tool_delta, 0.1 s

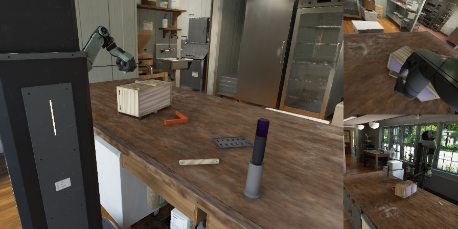R -266 214 1416, 3 96 28, 98 3 -22, 3, tips 23 39 129, 25 68 131, 8 54 76, -13 52 68. Base. Camera 425, 1 32 95, 100 -2 0

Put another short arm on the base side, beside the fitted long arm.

R483540493503500493497t501505498i501496498m500499500r500500500 B500500500
